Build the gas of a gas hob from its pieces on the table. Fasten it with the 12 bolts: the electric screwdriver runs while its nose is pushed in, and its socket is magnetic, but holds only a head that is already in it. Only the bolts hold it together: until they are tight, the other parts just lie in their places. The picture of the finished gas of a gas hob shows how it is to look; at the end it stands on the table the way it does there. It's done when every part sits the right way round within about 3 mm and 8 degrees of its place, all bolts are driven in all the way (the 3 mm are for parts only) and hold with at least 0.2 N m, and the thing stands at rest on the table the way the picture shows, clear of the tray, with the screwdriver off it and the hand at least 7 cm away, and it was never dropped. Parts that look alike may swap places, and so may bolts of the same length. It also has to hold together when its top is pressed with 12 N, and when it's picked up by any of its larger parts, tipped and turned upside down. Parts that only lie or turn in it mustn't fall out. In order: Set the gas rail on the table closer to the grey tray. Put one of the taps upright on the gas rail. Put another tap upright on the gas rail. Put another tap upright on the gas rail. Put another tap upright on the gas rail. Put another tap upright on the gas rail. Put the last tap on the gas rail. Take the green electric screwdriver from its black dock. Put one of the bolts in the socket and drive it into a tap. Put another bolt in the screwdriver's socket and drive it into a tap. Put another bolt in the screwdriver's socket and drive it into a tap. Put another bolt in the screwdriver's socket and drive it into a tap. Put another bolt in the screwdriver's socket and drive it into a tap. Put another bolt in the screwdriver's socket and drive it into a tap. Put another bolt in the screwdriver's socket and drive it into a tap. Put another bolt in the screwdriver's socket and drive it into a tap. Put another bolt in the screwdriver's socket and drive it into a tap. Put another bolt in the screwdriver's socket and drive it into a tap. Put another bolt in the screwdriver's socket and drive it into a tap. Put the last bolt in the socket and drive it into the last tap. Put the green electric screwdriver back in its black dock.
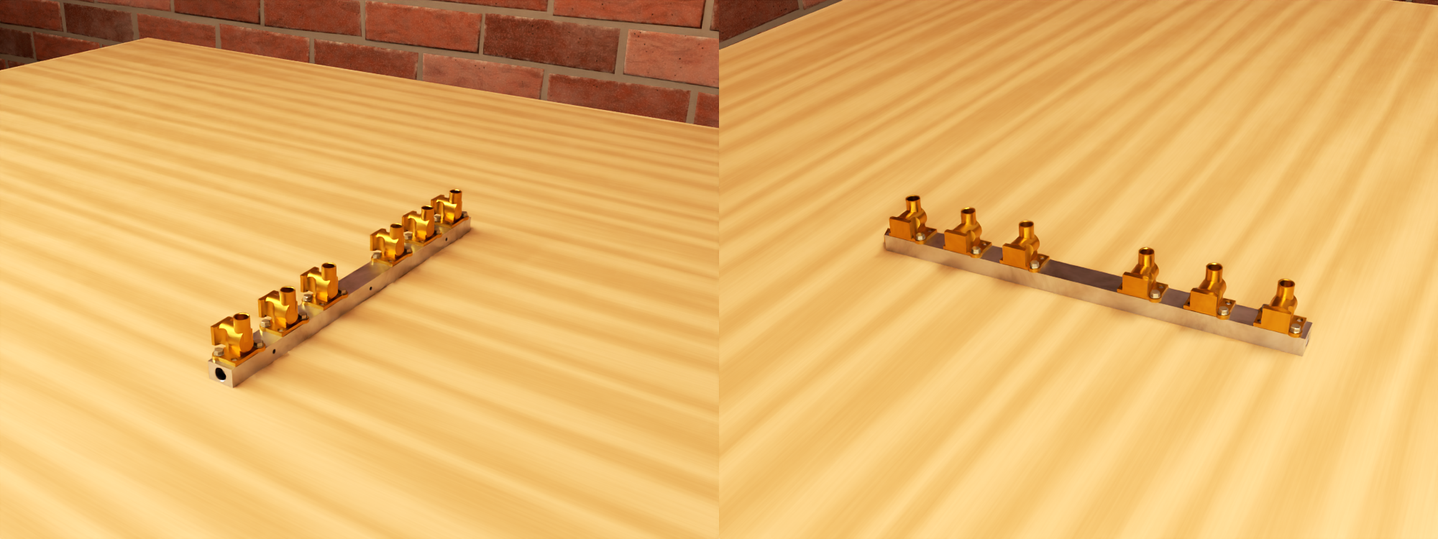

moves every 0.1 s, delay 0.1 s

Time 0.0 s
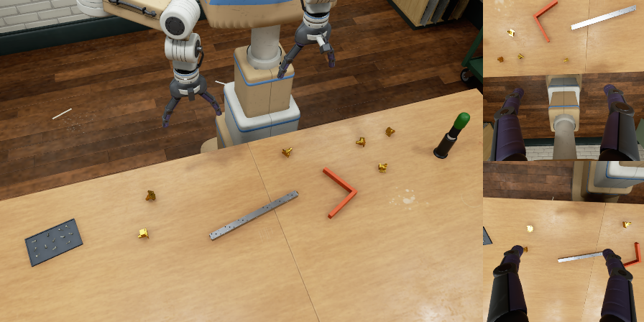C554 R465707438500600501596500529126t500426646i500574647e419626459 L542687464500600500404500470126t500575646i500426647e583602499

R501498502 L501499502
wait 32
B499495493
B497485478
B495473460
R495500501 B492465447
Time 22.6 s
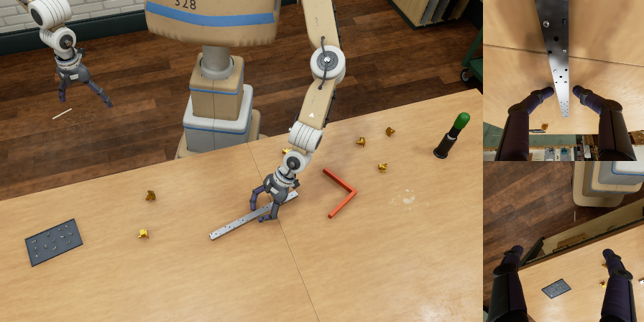C554 R380726472500600501599500485126t500426646i500574647e347646511 L510779404456587476548500412029t500523646i500477646e557686466

Lt500486495i500520493
L500498502
Lt500490497i500515494
Lt500488496i500517493
Li500518493
L501498502i500517493
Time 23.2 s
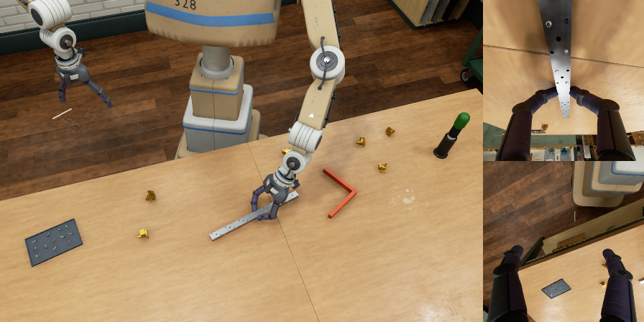C554 R380726472500600501599500485126t500426646i500574647e347646511 L510779404456587477548501412014t500516644i500485645e556686466

L501499502t500490496i500516494
Lt500491497i500514495
Lt500492498i500512496
L500500502t500493498i500511496
Lt500488495i500520491
L500499502t500485493i500524488
Lt500483493i500526488
hold
Lt500484493
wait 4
Le496505501
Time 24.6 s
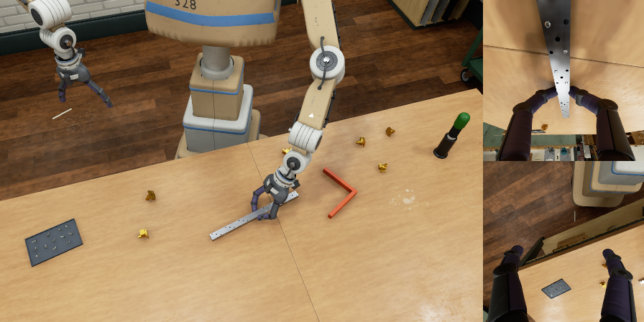C554 R380726472500600501599500485126t500426646i500574647e347646511 L510779404456587476548501413013t500515645i500485645e556686466

hold
L500497502
L500495502
L500489502
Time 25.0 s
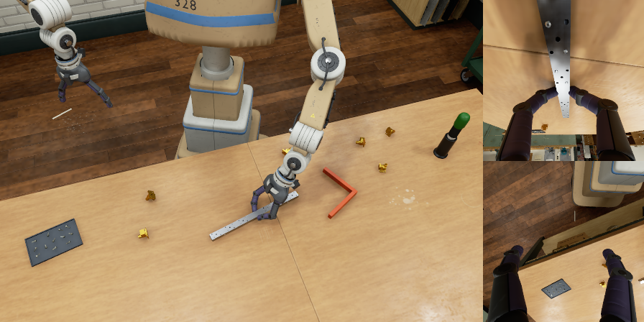C554 R380726472500600501599500485126t500426646i500574647e347646511 L510779404456587477548501412013t500515645i500485645e557687466

L499481503500499500500
L494477506500496500500
L486475509500493499500
L475478513501489499500
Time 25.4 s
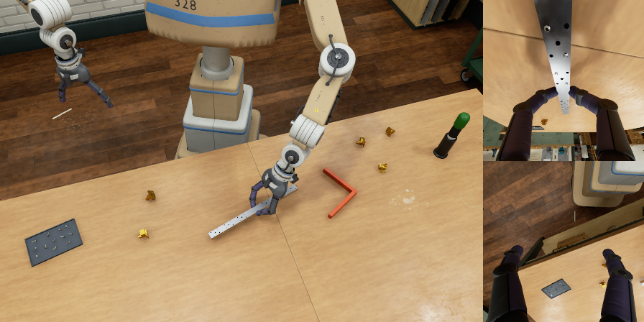C554 R380726472500600501599500485126t500426646i500574647e347646511 L509772405458587475552500414013t500515645i500485645e562684466

L465482517501486499500
L459488521501483499500
L457491522501481499500
L457494522500481500500
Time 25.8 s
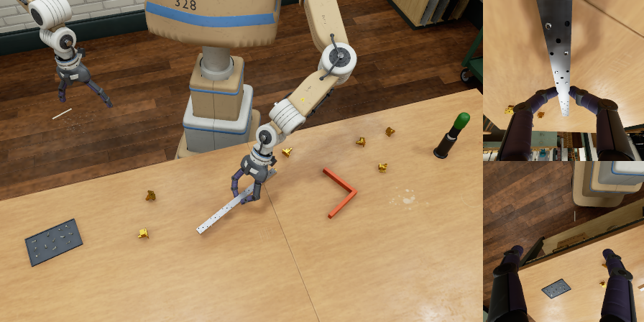C554 R380726472500600501599500485126t500426646i500574647e347646511 L495766412466588468569500427013t500515645i500485645e562684466

L457498522500481500500
L458503522499481500500
L458506521499481501500
L461509520499483501500
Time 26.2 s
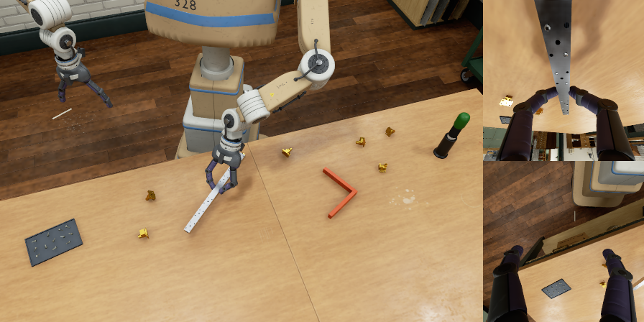C554 R380726472500600501599500485126t500426646i500574647e347646511 L477767420476588459586500448013t500515645i500485645e548689466

L467511518498485501500
L476513513498489501500
L487516508499493501500
L496515504
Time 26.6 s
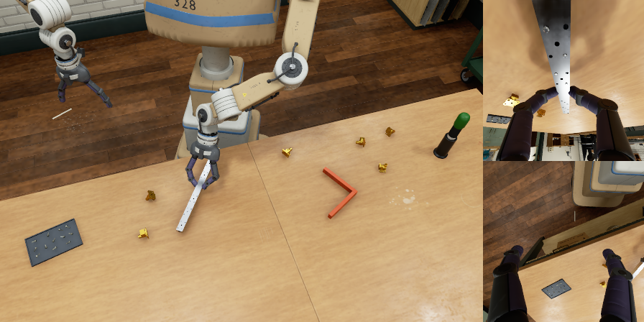C554 R380726472500600501599500485126t500426646i500574647e347646511 L465772426483587454594500466013t500515645i500485645e532695470

L499512502
L501508501
L501506502
L501504501
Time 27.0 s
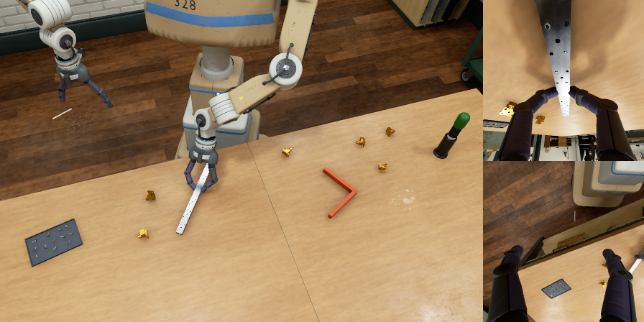C554 R380726472500600501599500485126t500426646i500574647e347646511 L464778426483587454594500467013t500515645i500485645e529697473

L501502501
hold
hold
hold
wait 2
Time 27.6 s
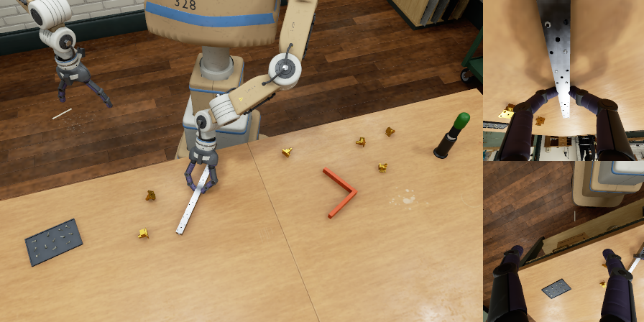C554 R380726472500600501599500485126t500426646i500574647e347646511 L464779426483587454594500467015t500516645i500484646e529697473

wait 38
Li500526487
hold
hold
hold
hold
hold
hold
hold
hold
hold
hold
hold
hold
hold
hold
hold
hold
hold
hold
hold
hold
hold
hold
hold
hold
hold
hold
hold
hold
hold
hold
hold
hold
Lt500484493
hold
hold
hold
hold
hold
hold
hold
hold
hold
hold
hold
hold
Lt500490496i500516493
Lt500498499i500503499
Lt500502500i500498500
L501500501t500504500i500496500
Lt500508500i500492500
Lt500513501i500488501
Lt500514501i500486501
Lt500513501i500487501
